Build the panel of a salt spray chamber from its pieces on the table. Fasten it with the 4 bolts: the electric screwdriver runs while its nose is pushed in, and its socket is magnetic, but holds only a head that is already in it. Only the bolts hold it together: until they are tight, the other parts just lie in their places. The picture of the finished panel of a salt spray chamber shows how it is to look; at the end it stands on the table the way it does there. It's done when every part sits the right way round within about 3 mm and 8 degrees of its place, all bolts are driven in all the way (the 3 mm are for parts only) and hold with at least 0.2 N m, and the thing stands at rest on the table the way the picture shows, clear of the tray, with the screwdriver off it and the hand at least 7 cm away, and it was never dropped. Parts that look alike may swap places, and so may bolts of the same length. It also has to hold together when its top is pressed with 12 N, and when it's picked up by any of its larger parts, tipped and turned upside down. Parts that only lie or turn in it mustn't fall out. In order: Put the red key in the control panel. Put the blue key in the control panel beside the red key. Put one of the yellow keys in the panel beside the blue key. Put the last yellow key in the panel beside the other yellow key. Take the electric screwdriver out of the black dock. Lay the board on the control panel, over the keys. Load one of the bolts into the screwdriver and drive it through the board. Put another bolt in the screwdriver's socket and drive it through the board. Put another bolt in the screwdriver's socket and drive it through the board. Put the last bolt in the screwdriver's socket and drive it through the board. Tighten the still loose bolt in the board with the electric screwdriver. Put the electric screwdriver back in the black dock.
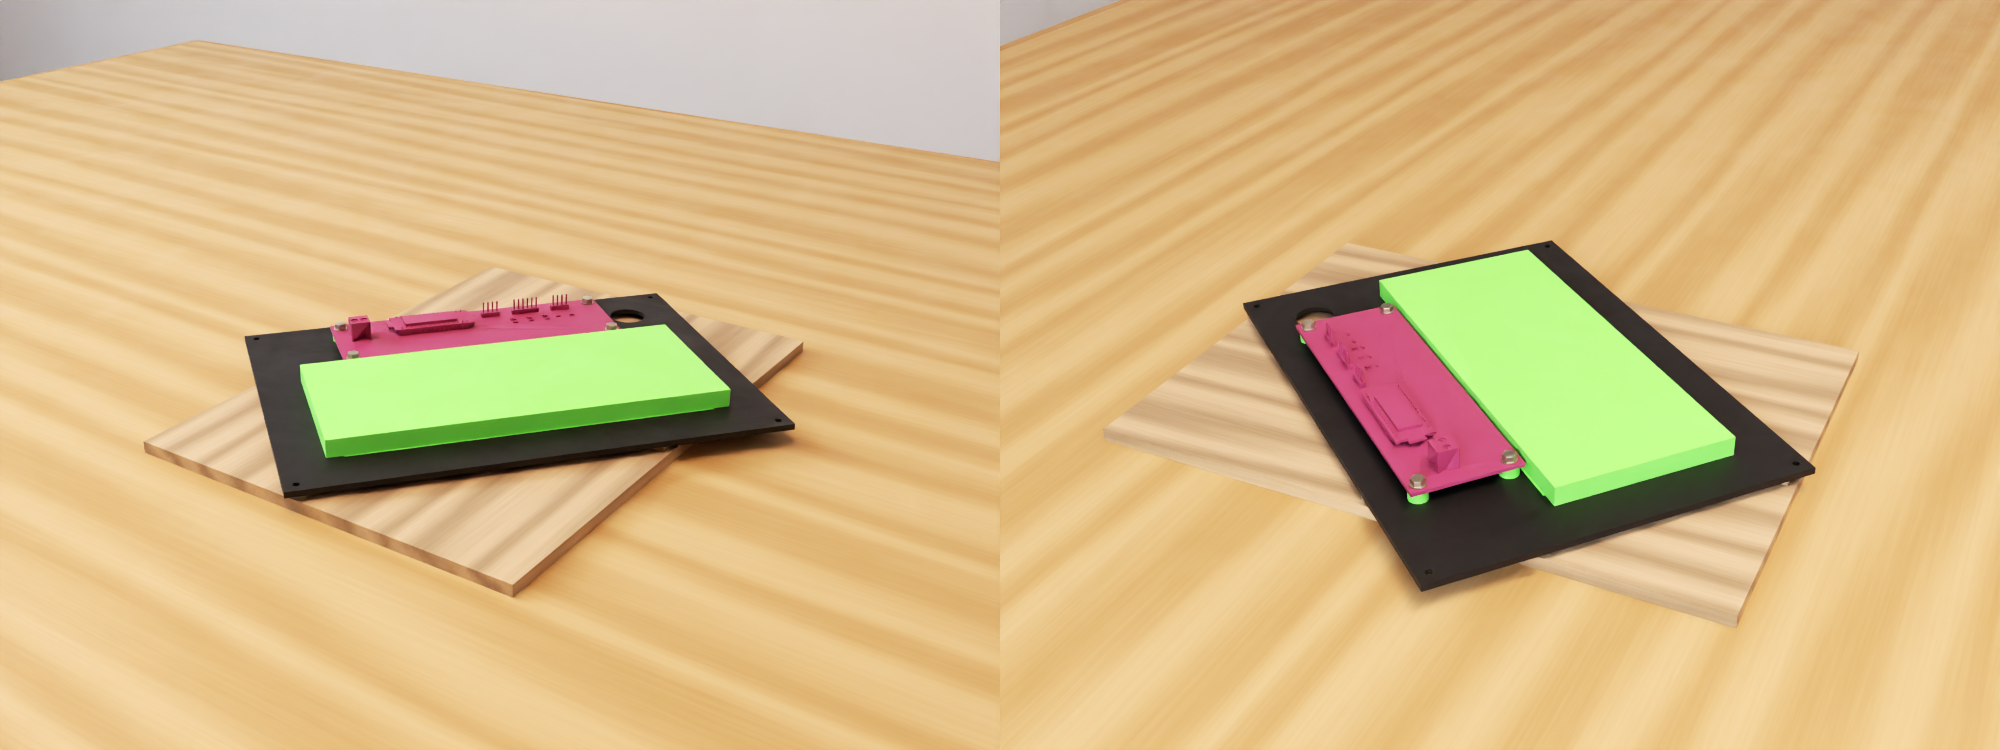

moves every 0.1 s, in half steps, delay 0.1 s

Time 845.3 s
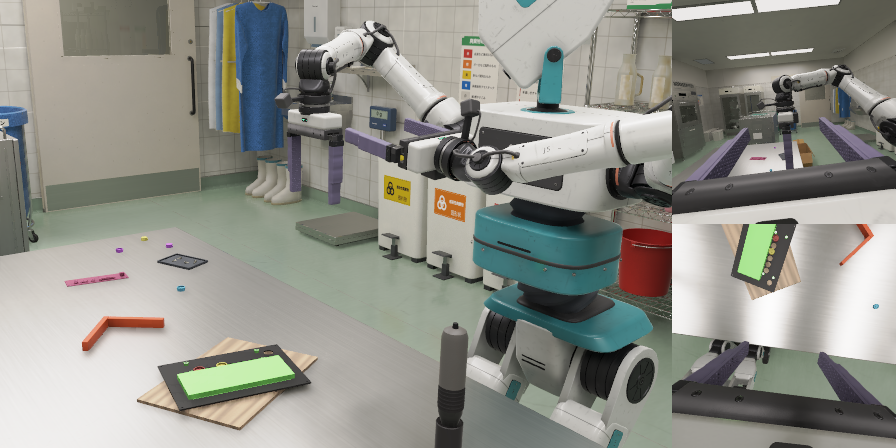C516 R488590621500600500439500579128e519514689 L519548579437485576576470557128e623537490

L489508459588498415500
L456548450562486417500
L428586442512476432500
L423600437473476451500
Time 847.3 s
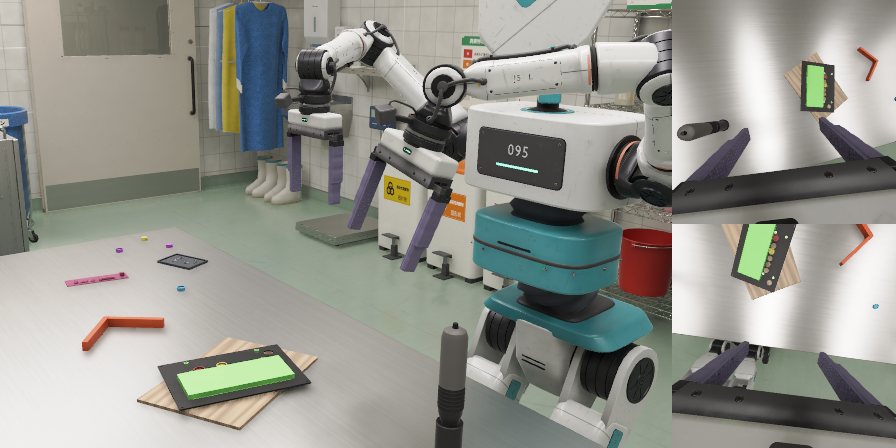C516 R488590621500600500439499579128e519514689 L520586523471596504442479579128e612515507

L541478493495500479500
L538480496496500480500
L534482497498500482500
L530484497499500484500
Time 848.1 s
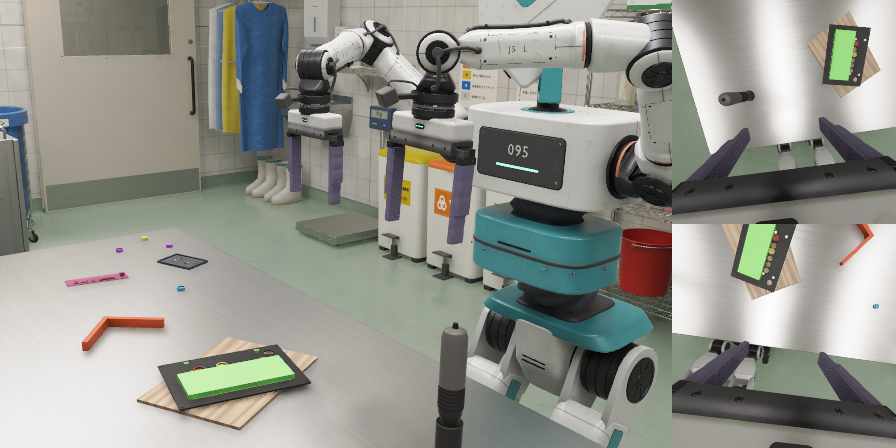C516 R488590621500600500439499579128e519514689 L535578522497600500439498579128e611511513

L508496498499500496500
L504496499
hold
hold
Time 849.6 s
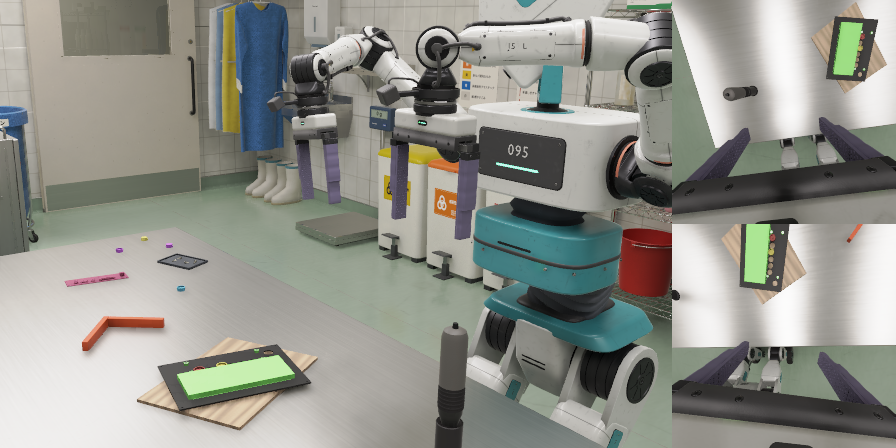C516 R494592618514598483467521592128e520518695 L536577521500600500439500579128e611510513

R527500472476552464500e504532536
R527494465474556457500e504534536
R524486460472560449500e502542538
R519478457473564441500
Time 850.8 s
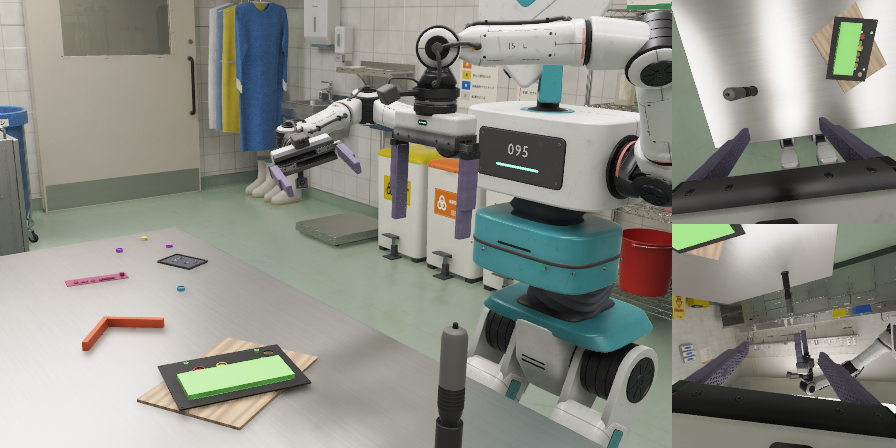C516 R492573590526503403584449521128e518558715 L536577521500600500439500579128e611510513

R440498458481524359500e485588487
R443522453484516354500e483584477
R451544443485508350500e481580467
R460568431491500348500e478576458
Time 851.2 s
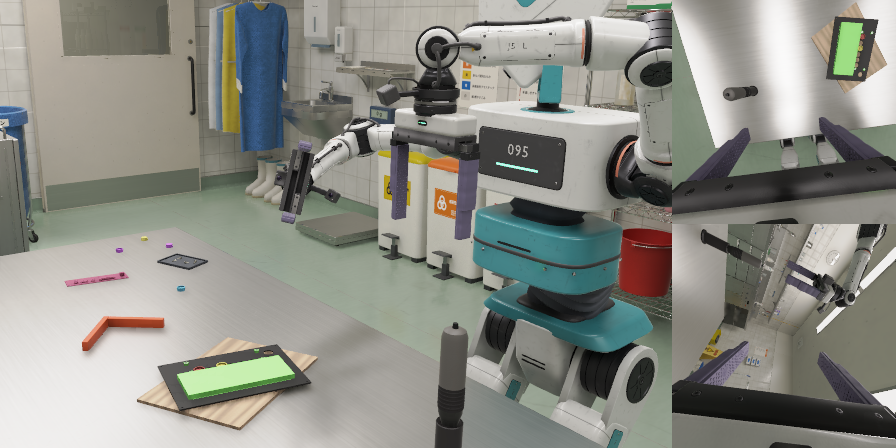C516 R479577579498475403492403525128e515577710 L536577521500600500439500579128e611510513

R474590418500496351500e474564448
R490612408511496356500
R503622413525496374500
R509620430536500396500
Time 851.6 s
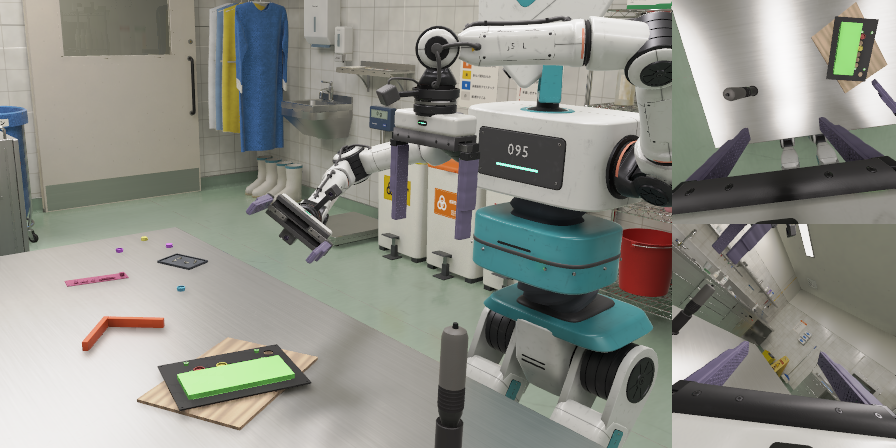C516 R476600560483495402410461518128e508589697 L536577521500600500439500579128e611510513

R509610455544504419500
R508600480547508436500e474488465
R502590500548510448500
R503580514548512457500e479484472
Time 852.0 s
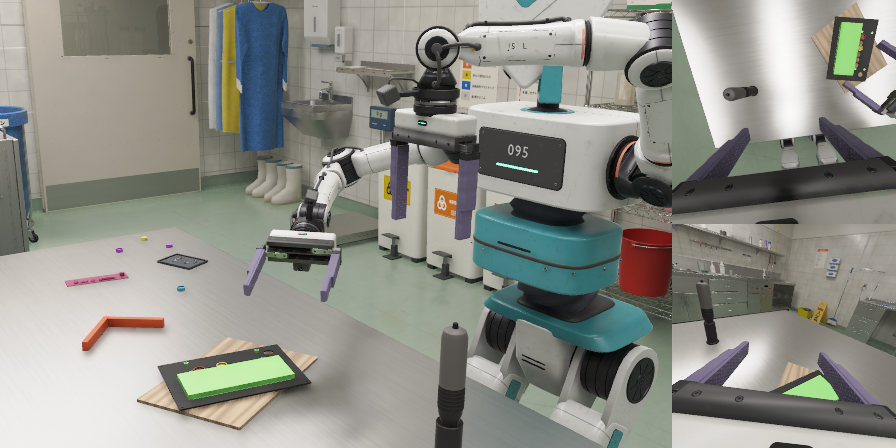C516 R478623554486536408402508518128e503588689 L536577521500600500439500579128e611511513

R502570526549514463500
R500560539548516467500e482472473
R503550549546516469500
R502540555545518474500e483470477
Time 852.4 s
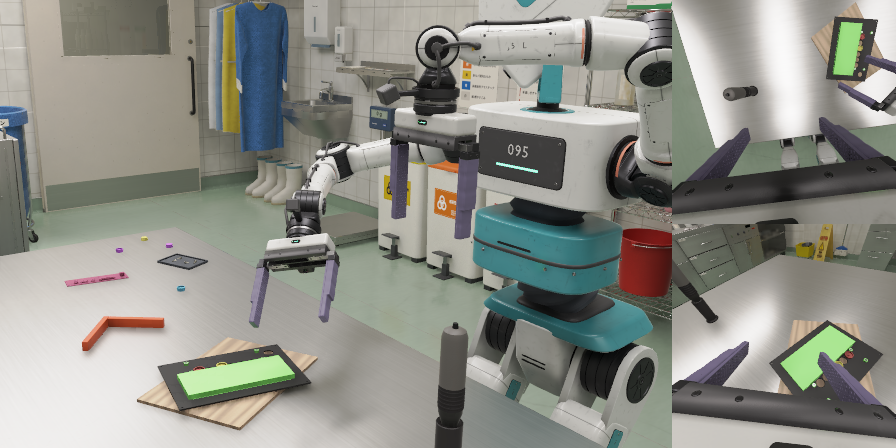C516 R479637561490569428410524535128e499582683 L536577521500600500439500579128e611510513

R505532558546520476500
R503520561542520478500e485472477
R506514564541518483500
R504506565538518486500e490472482
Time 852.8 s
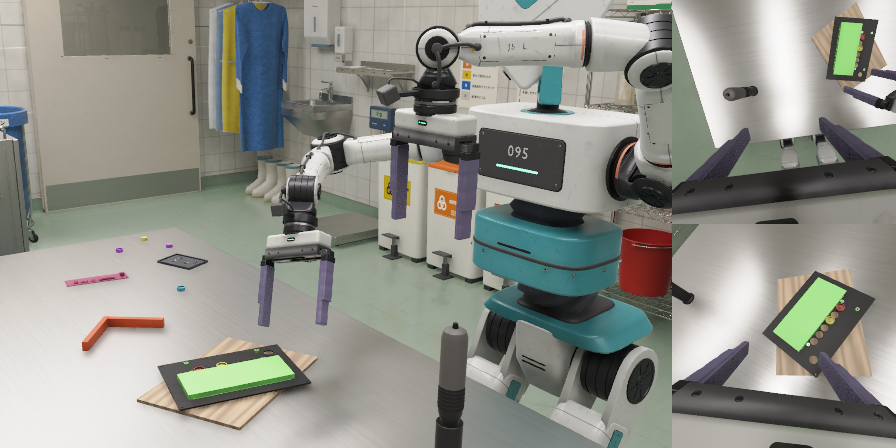C516 R480642575495590456421523556128e496576679 L536577521500600500439500579128e611511513

R504500563536518488500
R503494559533516491500
R504490554529514494500e495476487
R503488551527514494500
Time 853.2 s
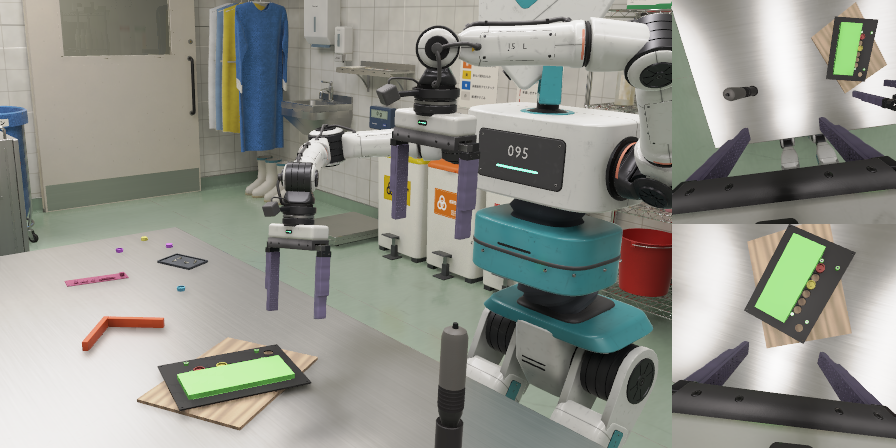C516 R481641589498598480430513571128e494571676 L536577521500600500439500579128e611510513

R502488545523512495500
R500488539520510498500
R501486533518508498500e496482493
R501488524514506499500
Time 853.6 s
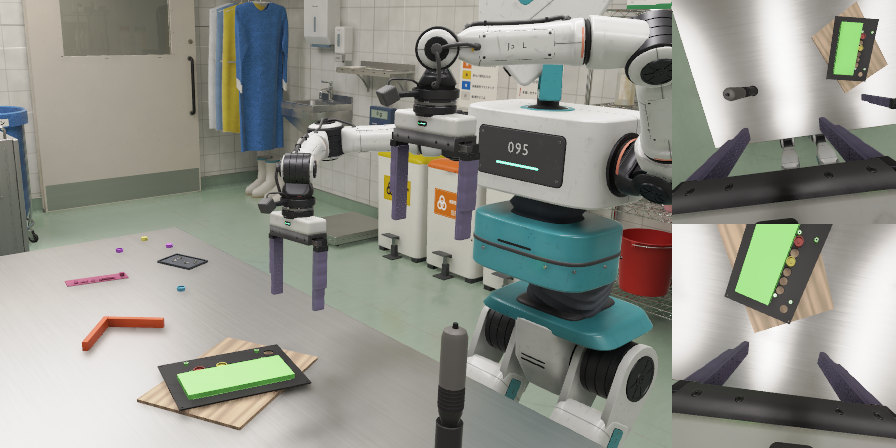C516 R481638598499600496437503578128e494568675 L536578521500600500439500579128e611510512

R500492516510506500500
R500496510
hold
R500500502
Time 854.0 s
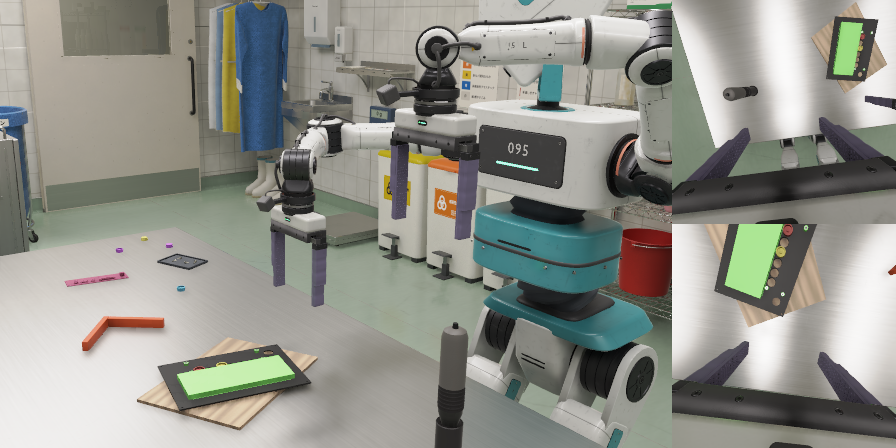C516 R481637600499600500439500579128e493566674 L536577521500600500439500579128e611510513

hold
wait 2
R500500500500500500460 L500506500
R500500500500500500460 L500514500
R500500500500500500460 L500530500500500500460e497518488
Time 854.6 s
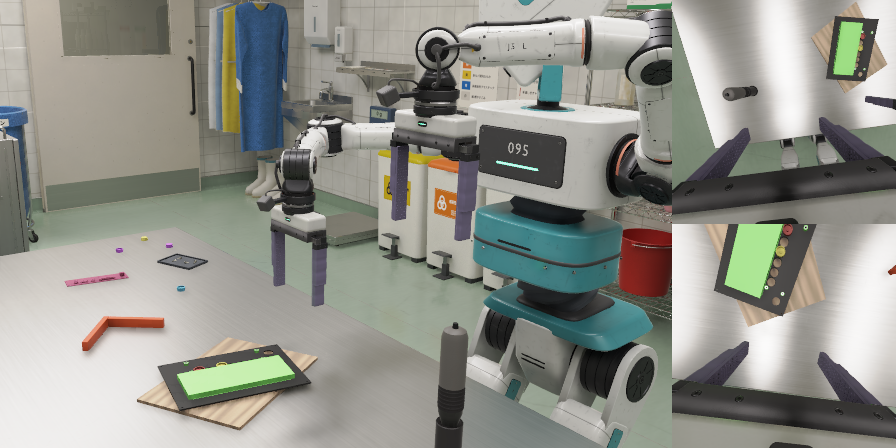C516 R481637600499600500439500579128e493567674 L536579521500600500439500579128e611510512

L502548500500500500460
R500500498500500500460 L502566500502500500460
R500498498500500500460 L500580500
R500500500500500500463 L498588498500500500500
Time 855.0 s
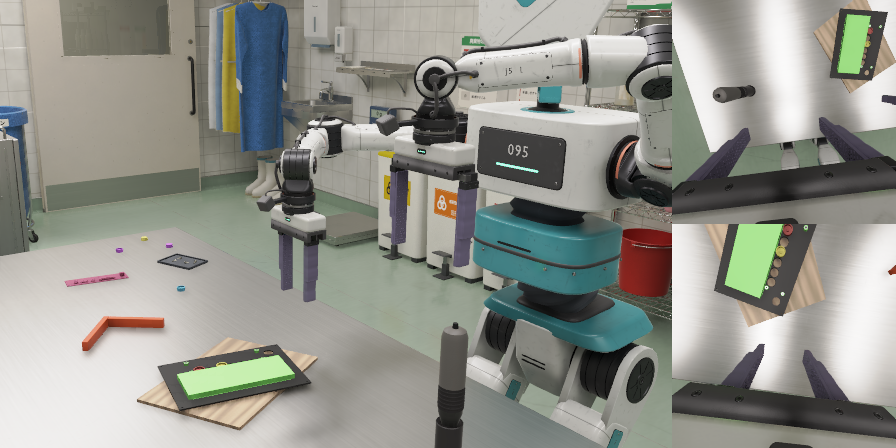C516 R481637600499600500439500579051e493567674 L536593521500600501439500579109e610516508

L496590501500500500460e483540477
L498590502500500500460
L500590502500500500460
L502588502498500500460
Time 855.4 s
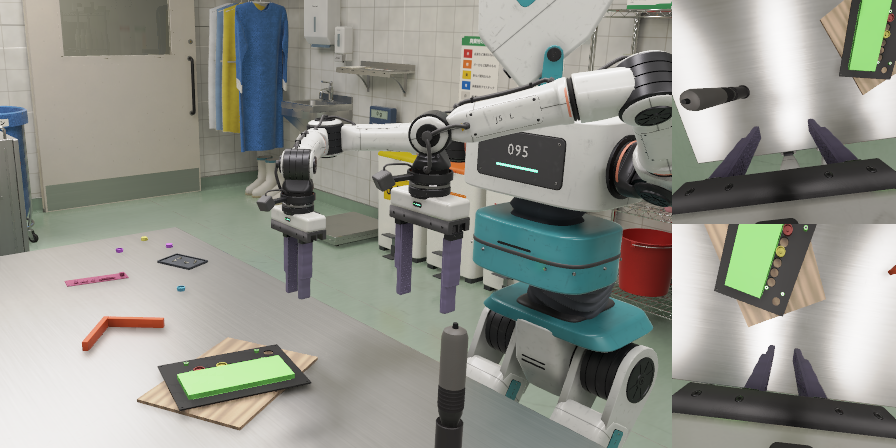C516 R481637600499600500439500579034e493567674 L536613522501600501439500579073e605525504

L500588500498500502461
L500582498500500502500
L502570498e487544487
L502552500
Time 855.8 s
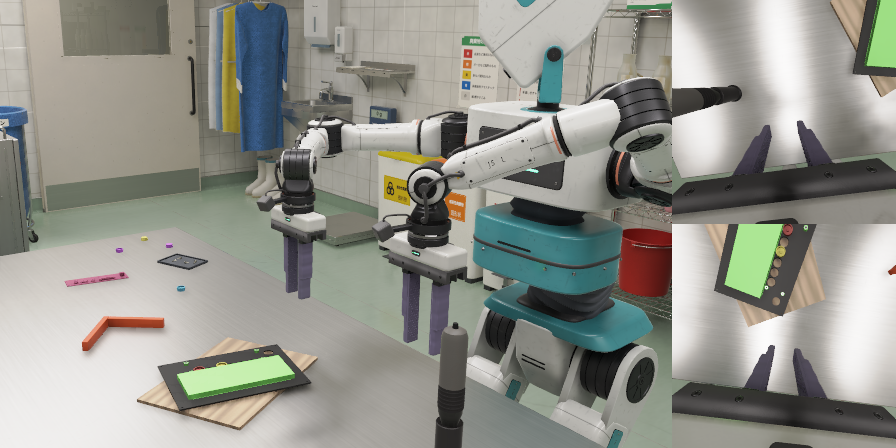C516 R481637600499600500439500579034e493567674 L536631521500600500439500579035e602534501

L500534500
L500518498
hold
L500502500
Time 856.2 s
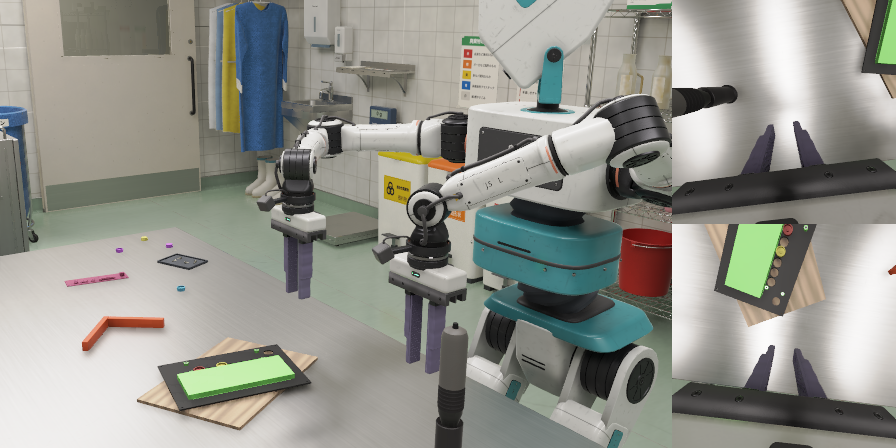C516 R481637600499600500439500579034e493567674 L536636521500600500439500579034e601537500

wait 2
B500500499
R500500502 L498498502 B500500495
R500500510500502500500 L493498506500502500500 B500500489
R498500519500504500500e504492518 L486500511500504500500 B500500482
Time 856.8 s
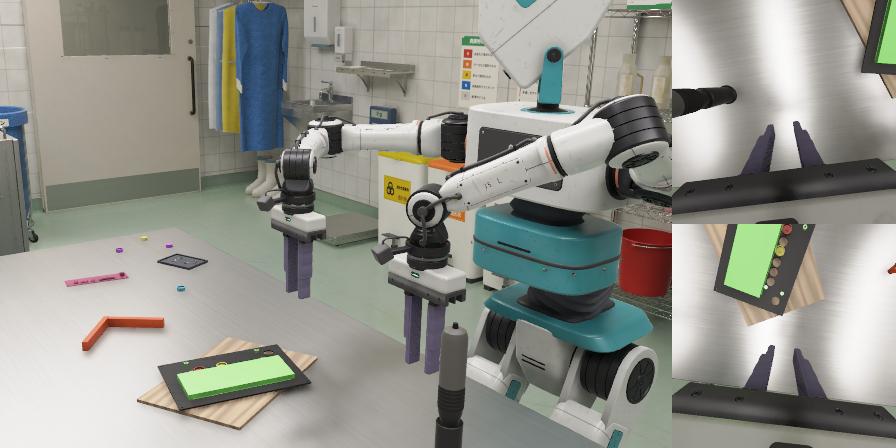C516 R481637602499600500440499580034e495567677 L535636522500600500440500580034e598537501

R498500525500506500500 L483500516500506500500 B500500475
R497500530500506498500 L482500517500506500500 B500500468
R500500529499506498500 L481500520500506500500 B500500462
R501500529500506500500 L483500520500506500500 B500500456
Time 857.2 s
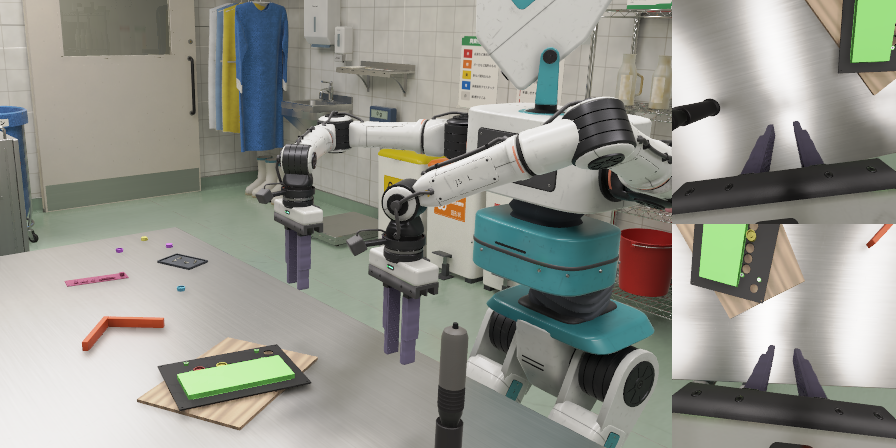C516 R480637619500600500451500587034e503566694 L524636533500600501450499587034e584539506

R503500527500506500500 L485500518500506500500 B500500450
R503500525502506499500 L486500518500506500500 B500500444
R504500524502506499500 L486500519498506501500e484496518 B500500439
R504500522500504500500 L489500519498504501500 B500500435
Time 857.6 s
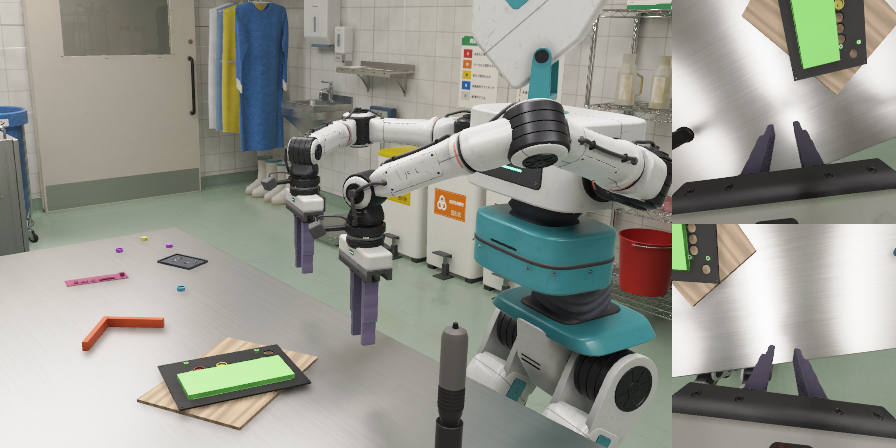C516 R484637647500600500470499595034e521566716 L509636554500600501470500595034e563539516

R506502519500504500500 L492500515500504500500 B500500431
R506502517500504500500 L495500515 B500500427
R506500515 L495500513501504502500 B500500424
R507500512500502500500 L497500512 B500500422
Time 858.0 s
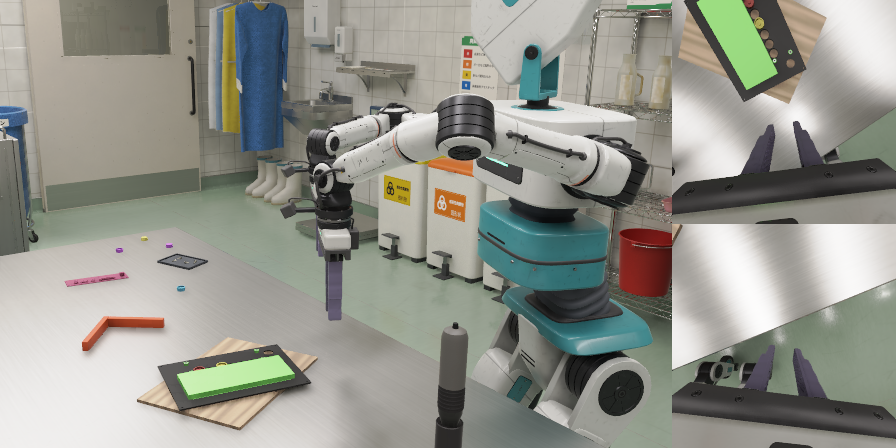C516 R496637679500600500495500600034e550565737 L497636582501600500494500600034e541540533

R506500510 L498500510500502500500 B500500420
R504498507500502500500 L497500508500502500500 B500500419
R503500505500502500500 L499500507 B500500418
R503500502 B500500418
